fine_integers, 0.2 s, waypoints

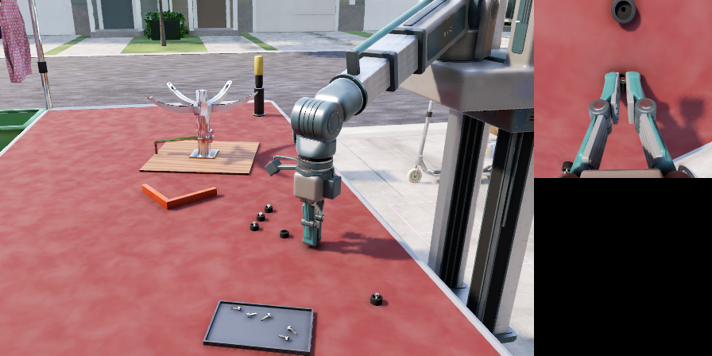R 537 390 23, 0 0 -100, -71 -70 -1, 6. Base. Camera 783 1169 456, -19 -91 -36, -98 20 0
53666,39008,2265,-28932,12122,-39,602,0,0,0

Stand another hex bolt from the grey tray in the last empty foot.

53508,38734,1865,-28906,12240,-48,32,0,1,0
